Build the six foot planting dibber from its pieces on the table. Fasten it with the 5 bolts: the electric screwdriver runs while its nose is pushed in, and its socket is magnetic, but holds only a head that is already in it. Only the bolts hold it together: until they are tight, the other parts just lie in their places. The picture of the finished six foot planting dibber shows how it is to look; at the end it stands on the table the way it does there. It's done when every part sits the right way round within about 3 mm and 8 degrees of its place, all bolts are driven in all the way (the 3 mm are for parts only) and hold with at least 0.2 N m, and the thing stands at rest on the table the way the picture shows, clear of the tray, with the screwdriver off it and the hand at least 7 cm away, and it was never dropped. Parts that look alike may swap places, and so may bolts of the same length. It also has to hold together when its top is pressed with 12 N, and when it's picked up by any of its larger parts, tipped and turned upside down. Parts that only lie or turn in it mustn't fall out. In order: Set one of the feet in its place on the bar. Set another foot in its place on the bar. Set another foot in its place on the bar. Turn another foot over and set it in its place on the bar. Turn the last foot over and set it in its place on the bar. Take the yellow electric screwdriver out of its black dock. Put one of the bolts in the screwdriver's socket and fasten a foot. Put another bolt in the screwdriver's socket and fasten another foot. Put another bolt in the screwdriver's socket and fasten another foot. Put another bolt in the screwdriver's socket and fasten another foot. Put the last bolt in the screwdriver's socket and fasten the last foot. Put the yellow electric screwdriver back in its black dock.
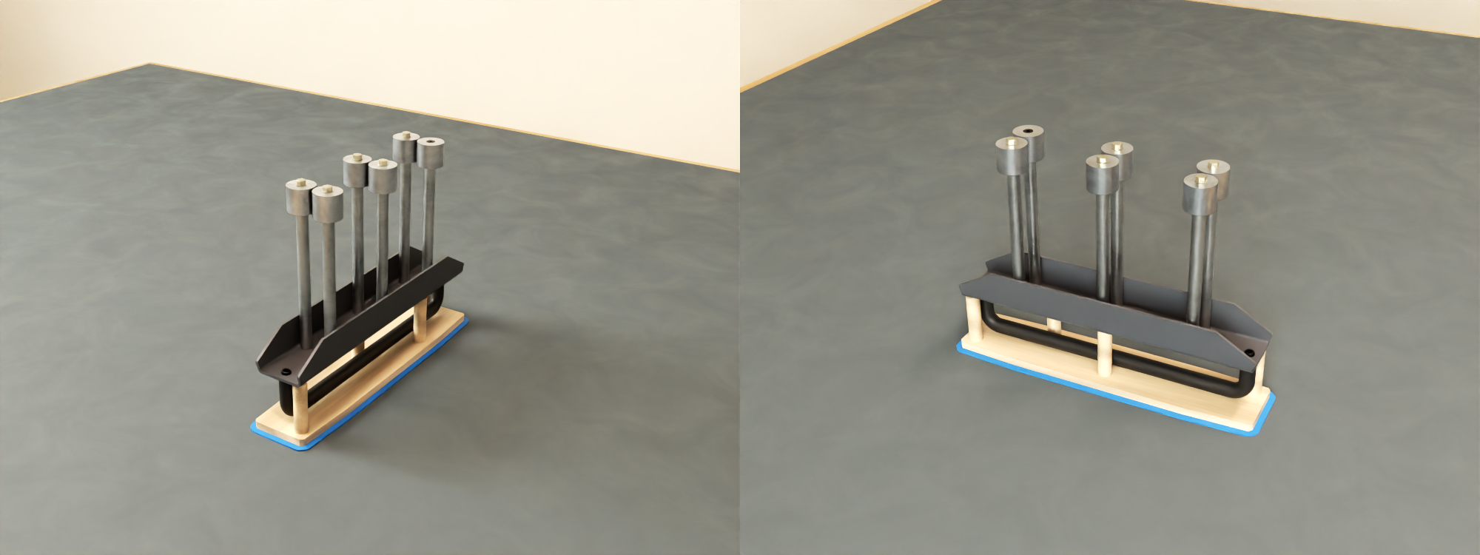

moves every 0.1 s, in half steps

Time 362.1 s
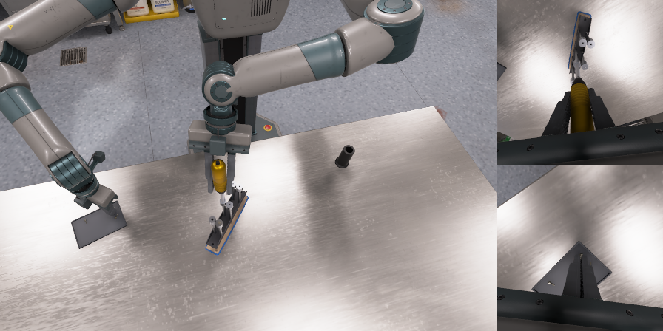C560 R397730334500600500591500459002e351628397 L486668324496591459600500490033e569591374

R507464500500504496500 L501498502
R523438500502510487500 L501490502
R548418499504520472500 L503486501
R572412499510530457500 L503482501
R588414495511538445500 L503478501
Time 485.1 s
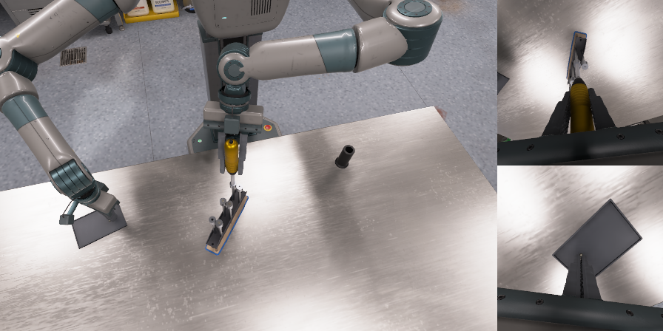C560 R398730329500600500407500538002e353634396 L493668337496591459600500490033e579593375

L503510501
hold
hold
hold
hold
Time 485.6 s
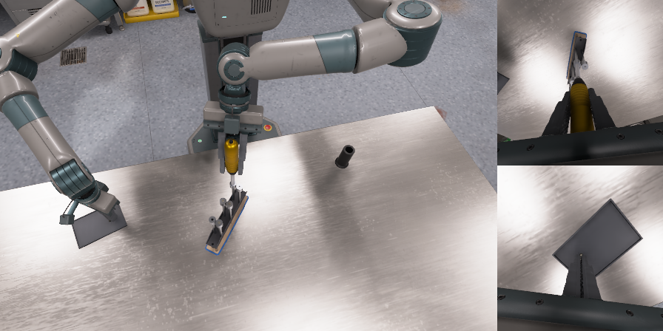C560 R398730329500600500407500538002e354634396 L493668337496591459599500490033e579593375

hold
hold
hold
hold
hold
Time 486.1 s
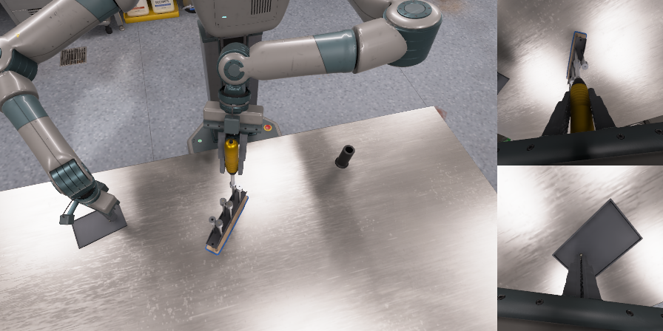C560 R398730329500600500407500538002e354634396 L493668337496591459599500490033e579593375

hold
hold
hold
hold
hold
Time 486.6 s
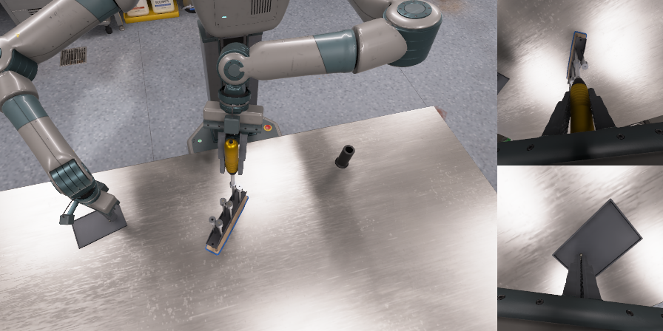C560 R398730329500600500407500538002e353634396 L493668337496591459599500490033e579593375

hold
hold
hold
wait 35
R503488501499498498500 L503506501
R507468500500494496500 L503500501
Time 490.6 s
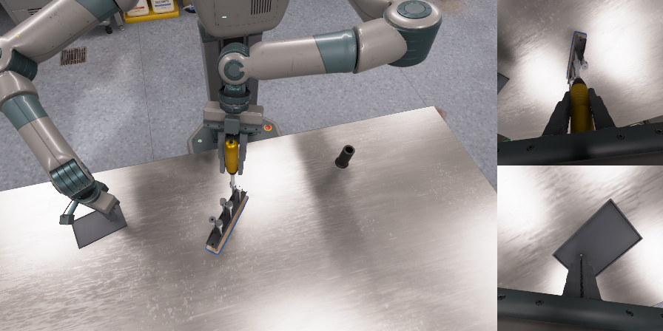C560 R398730329500600500407500538002e353634396 L493668337496591459599500490033e579593375

R520442502499482487500 L503494501
R544424507500462472500 L503488501
R562414510497446460500 L503484501
R573414510491434450500 L501480502
R575416509486428445500 L497470499
